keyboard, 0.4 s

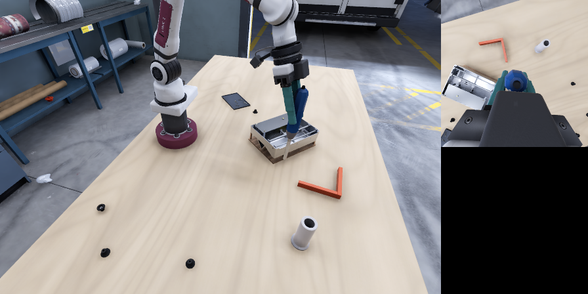R 194 318 479, 28 93 -25, -65 -1 -76, 29. Camera 591, 0 66 75, 100 0 0

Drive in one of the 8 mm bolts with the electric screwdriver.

> a8 f12 w94 e4 x29
